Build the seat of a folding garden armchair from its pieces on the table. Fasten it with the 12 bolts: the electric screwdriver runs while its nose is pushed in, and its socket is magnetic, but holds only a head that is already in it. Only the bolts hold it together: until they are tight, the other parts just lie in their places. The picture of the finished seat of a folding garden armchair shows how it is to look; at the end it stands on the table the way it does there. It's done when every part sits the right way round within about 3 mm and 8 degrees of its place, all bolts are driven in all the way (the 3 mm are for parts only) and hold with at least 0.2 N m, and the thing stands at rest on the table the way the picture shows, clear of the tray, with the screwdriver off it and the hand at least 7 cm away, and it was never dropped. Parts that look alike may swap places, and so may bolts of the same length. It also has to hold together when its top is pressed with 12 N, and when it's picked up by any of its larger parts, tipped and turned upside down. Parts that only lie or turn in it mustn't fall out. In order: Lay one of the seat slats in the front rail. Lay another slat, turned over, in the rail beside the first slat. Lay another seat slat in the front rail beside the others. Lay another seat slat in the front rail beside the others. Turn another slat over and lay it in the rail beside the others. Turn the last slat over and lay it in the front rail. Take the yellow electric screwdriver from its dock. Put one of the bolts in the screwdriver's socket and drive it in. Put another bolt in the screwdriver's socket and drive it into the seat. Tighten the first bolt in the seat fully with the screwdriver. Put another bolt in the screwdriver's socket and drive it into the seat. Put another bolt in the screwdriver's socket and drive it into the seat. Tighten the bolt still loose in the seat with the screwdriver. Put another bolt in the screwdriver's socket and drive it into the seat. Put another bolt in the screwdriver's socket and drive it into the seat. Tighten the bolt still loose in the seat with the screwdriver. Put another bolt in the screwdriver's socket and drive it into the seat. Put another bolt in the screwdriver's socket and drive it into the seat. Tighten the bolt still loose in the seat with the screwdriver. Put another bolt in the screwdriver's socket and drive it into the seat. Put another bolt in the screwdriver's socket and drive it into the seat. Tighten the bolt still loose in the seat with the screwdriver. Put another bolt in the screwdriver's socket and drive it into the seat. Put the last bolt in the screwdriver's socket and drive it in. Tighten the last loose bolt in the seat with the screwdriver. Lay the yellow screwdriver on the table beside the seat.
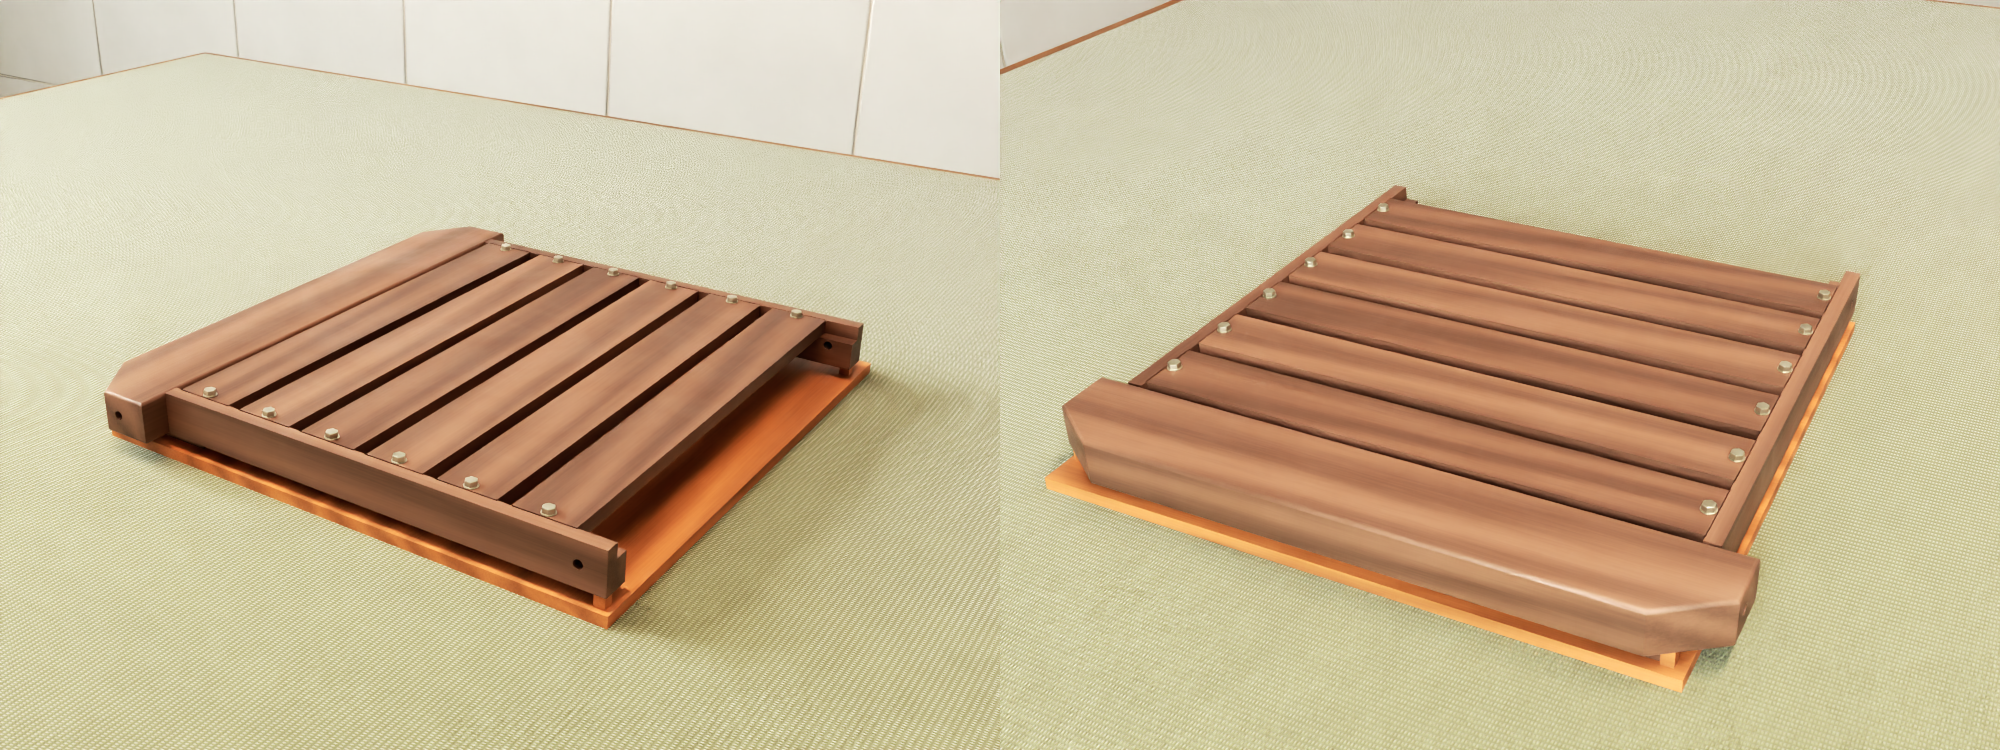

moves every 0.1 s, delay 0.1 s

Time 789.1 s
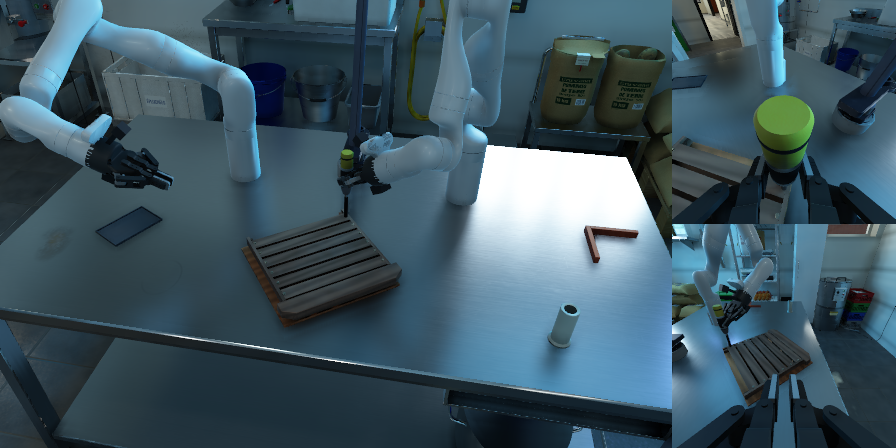C538 R409662494591538484483499402011e348598577 L507690539445558560574501568031e570572519

L500498499
L500498499
L500499499
L500498499
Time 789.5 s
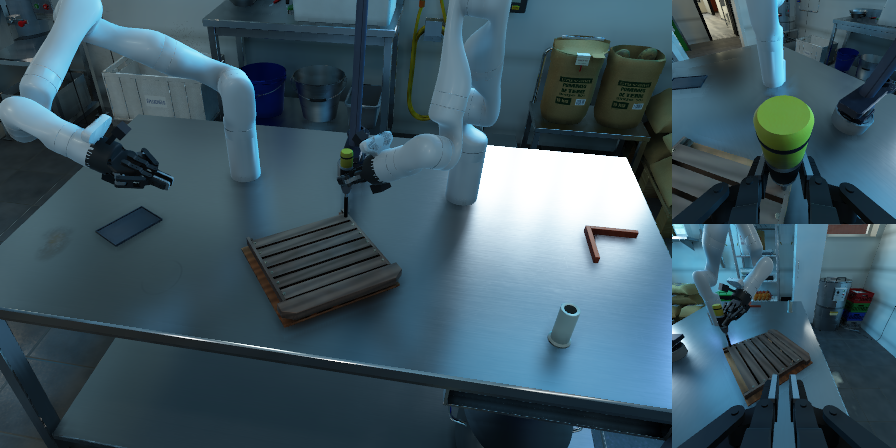C538 R409662494591538484483499402011e348598577 L507689539445558560574500568031e570572520

L500497499
hold
L500497499
L500498499
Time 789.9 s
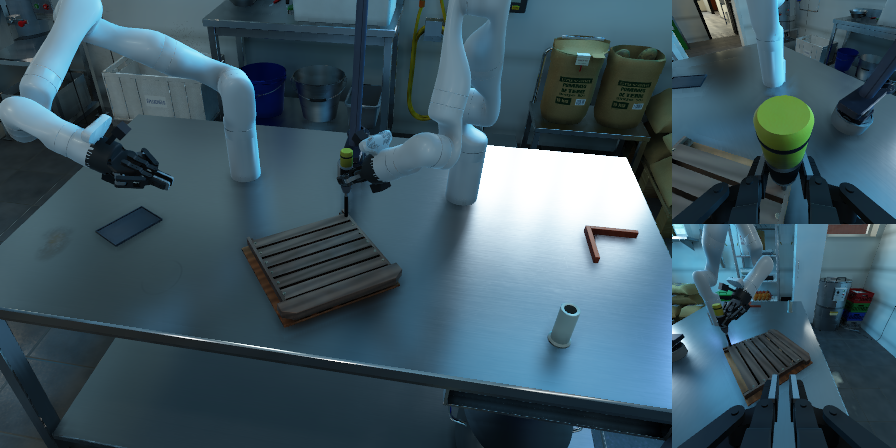C538 R409662494591538484483499402011e348598577 L507688539445559560574500568031e570571521

L500498500
L499498501
L499499502
L500499502
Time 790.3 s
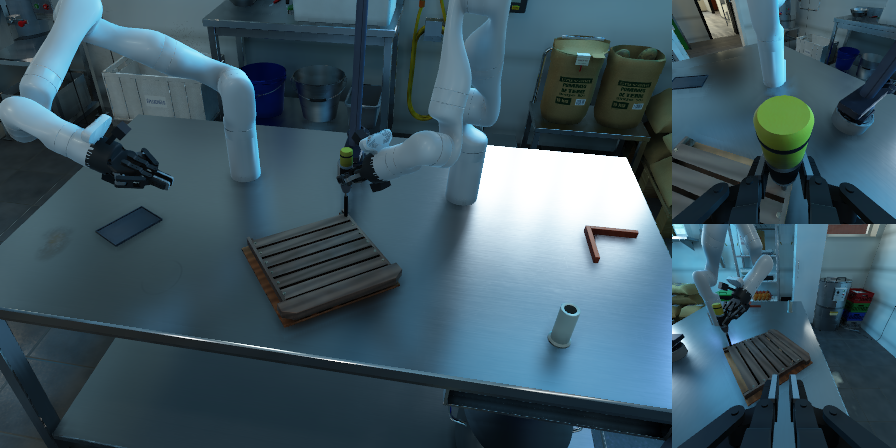C538 R409662494591538484483499402011e348598577 L507688539445559560574500568031e570571521

L501499501
L501498500
L501498499
hold
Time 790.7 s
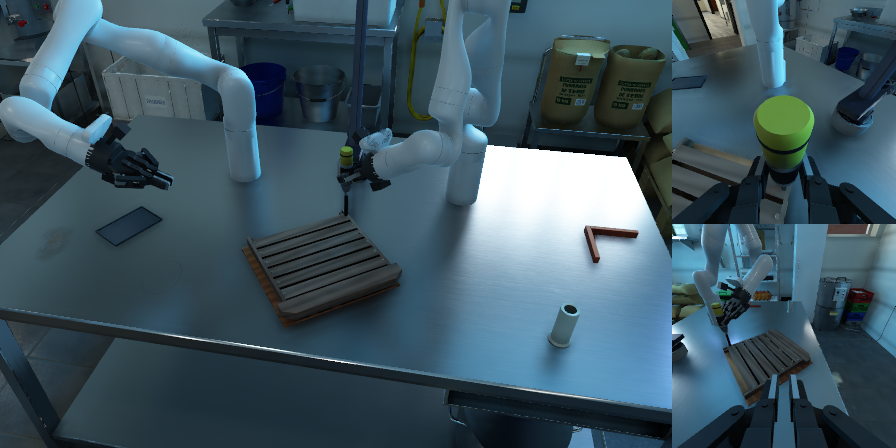C538 R409662494591538484483499402011e348598577 L507687540445558560574500568031e570571522

hold
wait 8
L500499500
L500497500
L500495500
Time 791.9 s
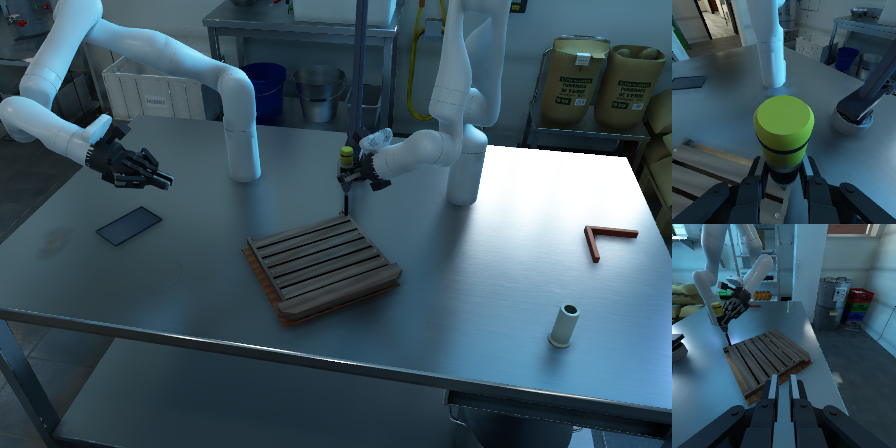C538 R409662494591538484483499402011e348598577 L507687539445558560574500568031e570570522

L501493499
L499491498
L495489497500499500500
L485490493500496500500
